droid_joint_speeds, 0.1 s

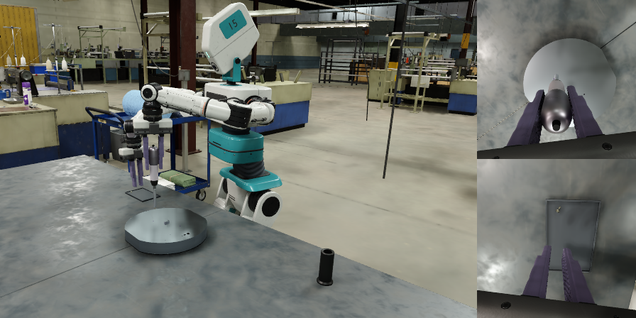R joints 74 32 -86 91 -99 81 -40, 480 -111 825, -2 11 -99, -99 -15 0, 19. L joints 97 44 -83 85 -86 102 -58, 517 255 1012, 1 0 -100, -98 19 -1, 36. Torso joints 355. Base. Camera 921 1537 1409, -49 -83 -27, -87 50 3

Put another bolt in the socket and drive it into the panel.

[0.13, -0.39, -0.46, -0.36, -0.47, 0.53, 0.40, 0.93, -0.06, 0.03, -0.03, -0.13, -0.06, -0.06, -0.17, 1.00, 0.000, 0.000, 0.000, 0.00]
